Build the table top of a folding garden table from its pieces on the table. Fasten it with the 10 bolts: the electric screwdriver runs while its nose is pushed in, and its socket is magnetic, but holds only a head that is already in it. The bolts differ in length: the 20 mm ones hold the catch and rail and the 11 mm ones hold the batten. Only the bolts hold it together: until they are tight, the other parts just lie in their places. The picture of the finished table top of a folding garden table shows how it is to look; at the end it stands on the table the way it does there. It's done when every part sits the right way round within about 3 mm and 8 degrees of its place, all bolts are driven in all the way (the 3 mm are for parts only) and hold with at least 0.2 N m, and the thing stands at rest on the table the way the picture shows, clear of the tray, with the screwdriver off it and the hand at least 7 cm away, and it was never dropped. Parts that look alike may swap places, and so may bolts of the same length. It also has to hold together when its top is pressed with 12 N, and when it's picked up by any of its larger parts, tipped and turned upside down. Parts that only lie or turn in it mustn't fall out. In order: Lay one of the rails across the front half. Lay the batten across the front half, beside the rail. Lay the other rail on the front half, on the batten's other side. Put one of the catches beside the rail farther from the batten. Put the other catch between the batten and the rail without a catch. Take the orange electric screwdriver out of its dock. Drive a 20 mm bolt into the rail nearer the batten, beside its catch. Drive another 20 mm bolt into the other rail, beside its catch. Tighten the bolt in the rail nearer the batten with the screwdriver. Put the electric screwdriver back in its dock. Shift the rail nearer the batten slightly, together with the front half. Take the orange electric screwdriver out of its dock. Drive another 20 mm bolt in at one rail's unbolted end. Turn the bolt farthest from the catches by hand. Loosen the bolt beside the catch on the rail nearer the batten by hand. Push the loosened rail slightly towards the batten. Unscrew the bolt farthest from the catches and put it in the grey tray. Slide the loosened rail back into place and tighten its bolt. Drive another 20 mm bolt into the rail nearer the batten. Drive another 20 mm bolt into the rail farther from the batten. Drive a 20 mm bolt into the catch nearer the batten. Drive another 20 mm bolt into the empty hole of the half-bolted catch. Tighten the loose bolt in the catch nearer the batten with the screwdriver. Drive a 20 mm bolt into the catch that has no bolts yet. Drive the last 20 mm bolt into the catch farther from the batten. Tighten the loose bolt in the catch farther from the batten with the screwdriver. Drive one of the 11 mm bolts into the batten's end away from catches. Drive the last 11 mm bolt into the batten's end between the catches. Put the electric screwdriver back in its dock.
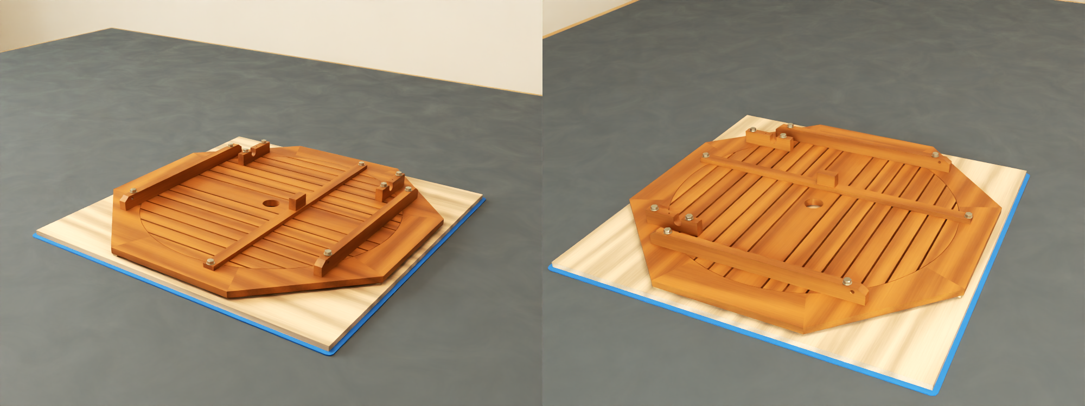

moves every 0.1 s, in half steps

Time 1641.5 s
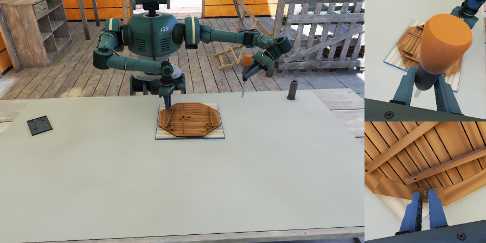C535 R479695568501600500466500406011e407621556 L572641551422561484479498598029e593625632

R500498500500502500500
R500498500500536500500
R500500500500578500500
R498500500500602500500
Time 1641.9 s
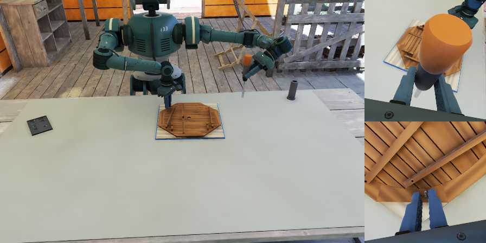C535 R479695568501600500449500414011e407622556 L572641551422561484479498598029e593625632

R498500500500606500500
R500500500500606500500
R500500500500608500500
R500498500500608500500e500500500
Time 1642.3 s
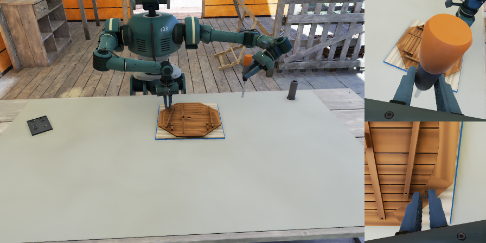C535 R479695568500600499401500487011e407623557 L572641551422561484479498598029e593625632

R500500502500606500500
R500500502500606500500
R500500500500606500500
R500500498500608500500
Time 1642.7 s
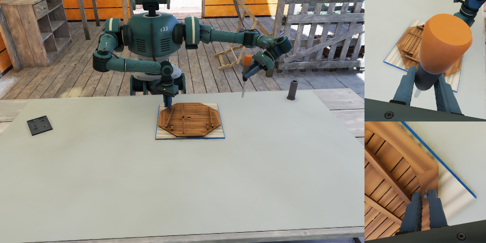C535 R478695569500600499421500562011e406624557 L572641551422561484479498598029e593625632

R500500500500608500500
R500500500500606500500
R500500502500606500500
R500500500500608500500
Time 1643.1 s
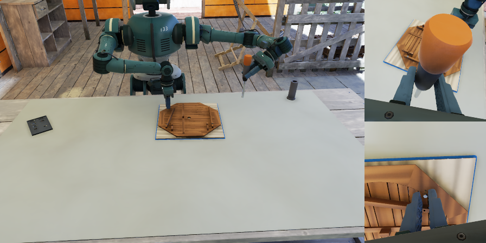C535 R479695569500600500490500600011e406627557 L572641551422561484479498598029e593625632

R500500500500608500500
R500500500500606500500
R498500500500606500500
R498500500500606500500
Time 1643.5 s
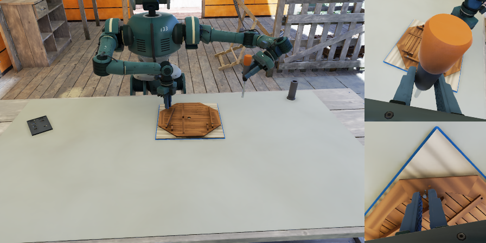C535 R479695569499600500565500576011e405630557 L572641551422561484479498598029e593625632

R500500500500606500500
R500500500500608502500
R500500500500608502500
R500500502500606500500
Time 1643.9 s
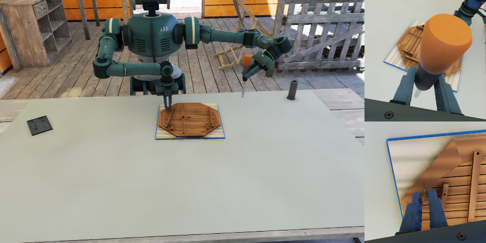C535 R480695569499600501600501505011e405633558 L572641551422561484479498598029e593625632

R500500500500606500500
R500500500500606500500
R500500500500604500500
R500500502500572500500
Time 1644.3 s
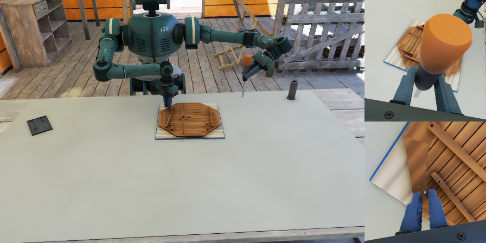C535 R480695568500600501574500432011e405637559 L572641551422561484479498598029e593625632

R500500502500528500488
R500500500
hold
hold
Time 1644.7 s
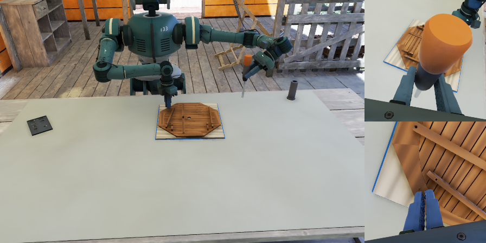C535 R480695568500600501565500424004e405638559 L572641551422561484479498598029e593625632

R500502500500498500500
R500502500500464500500
R500502500500422500500
R500502500498398500500
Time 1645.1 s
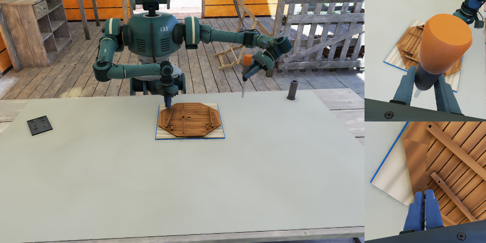C535 R480695569500600501583501445004e405636559 L572641551422561484479498598029e593625632

R500502498498394500500
R500502498500392500500
R500502498500392500500
R500502498498392500500
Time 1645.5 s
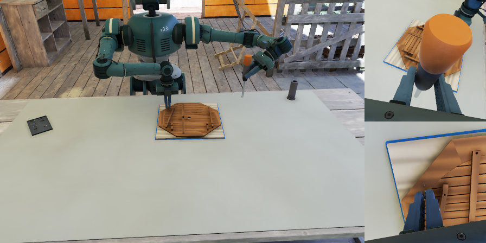C535 R480695569499600501598501522004e405633558 L572641551422561484479498598029e593625632

R500502498498394500500
R500500498500394498500
R502500498500392498500
R502500498498392500500
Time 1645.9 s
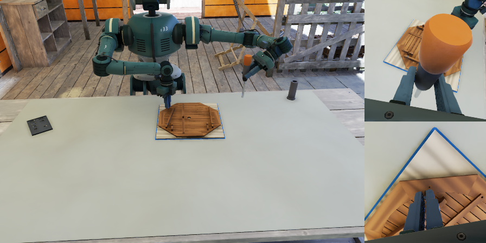C535 R479695570499600500552500586004e405629557 L572641551422561484479498598029e593625632

R502502498498394500500
R502502498500394498500
R502502500500392498500
R502502500500392498500
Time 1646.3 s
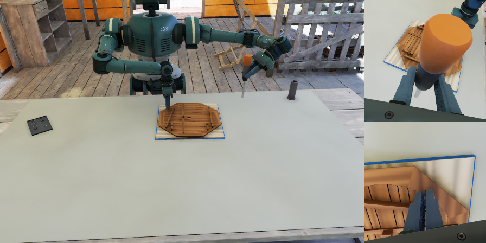C535 R478695569499600499474501597004e406627557 L572641551422561484479498598029e593625632

R502502500500392500500
R502502500500394500500
R502500500500394500500
R502500500500392500500
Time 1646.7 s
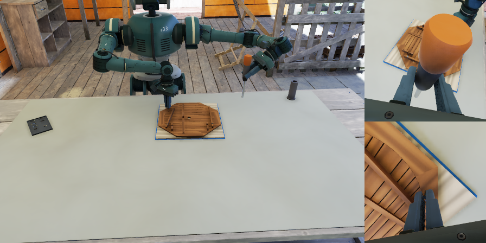C535 R478695568500600499412500548004e406624557 L572641551422561484479498598029e593625632

R502500500502392500500
R500500500502394500500
R500500502500394498500
R500500502500392498500
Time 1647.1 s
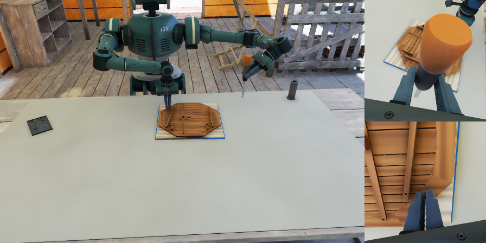C535 R479695568500600499405500470004e407623556 L572641551422561484479498598029e593625632

R500500502500392500500
R500500502500394500500
R500500502500396500500
R500500502500430500500
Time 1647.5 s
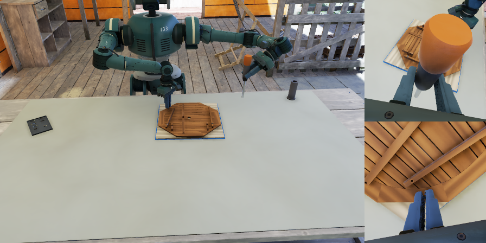C535 R479695568501600500455500411004e407621556 L572641551422561484479498598029e593625632

R500500502500472500500
hold
hold
hold
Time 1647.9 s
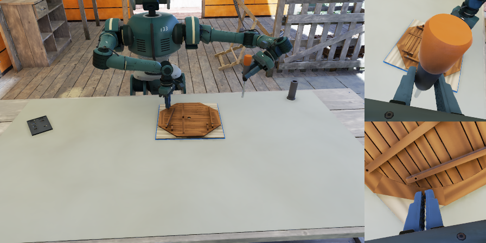C535 R479695568501600500466500406004e407621556 L572641551422561484479498598029e593625632

hold
hold
hold
hold
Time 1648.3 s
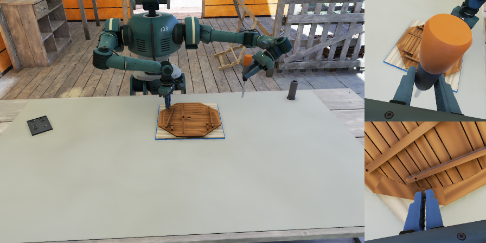C535 R479695568501600500466500406004e407621556 L572641551422561484479498598029e593625632

hold
hold
hold
hold
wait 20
